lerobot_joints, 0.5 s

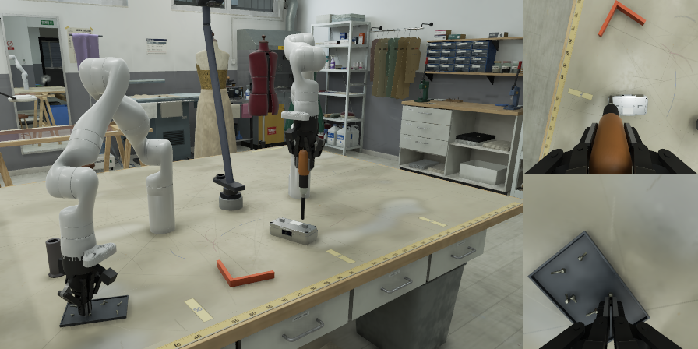R joints -42 50 -1 84 4 47 70, 462 -695 30, -3 -2 -100, 53 -85 0, 2. L joints 47 32 13 67 -7 82 -142, 469 -13 290, 0 0 -100, -96 -30 0, 36. Camera 1424 -866 599, -78 56 -27, 58 81 0
{"right_j1.pos": -41.9, "right_j2.pos": 49.8, "right_j3.pos": -1.3, "right_j4.pos": 84.3, "right_j5.pos": 4.1, "right_j6.pos": 46.8, "right_j7.pos": 70.5, "right_grip.pos": 2, "left_j1.pos": 46.7, "left_j2.pos": 31.9, "left_j3.pos": 12.6, "left_j4.pos": 66.6, "left_j5.pos": -6.7, "left_j6.pos": 82.1, "left_j7.pos": -142.2, "left_grip.pos": 42}

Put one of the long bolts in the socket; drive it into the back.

{"right_j1.pos": -42.0, "right_j2.pos": 47.5, "right_j3.pos": -1.4, "right_j4.pos": 83.8, "right_j5.pos": 4.1, "right_j6.pos": 49.5, "right_j7.pos": 70.6, "right_grip.pos": 0, "left_j1.pos": 46.7, "left_j2.pos": 31.9, "left_j3.pos": 12.6, "left_j4.pos": 66.5, "left_j5.pos": -6.7, "left_j6.pos": 82.3, "left_j7.pos": -142.2, "left_grip.pos": 23}
